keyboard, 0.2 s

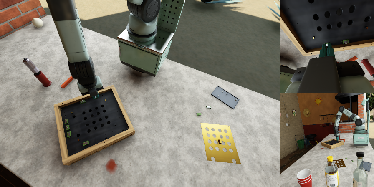R -195 561 345, -5 99 11, -90 0 -44, 6. Camera 644, 5 84 54, 100 -6 0

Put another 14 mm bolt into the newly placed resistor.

> a1 f5 x6
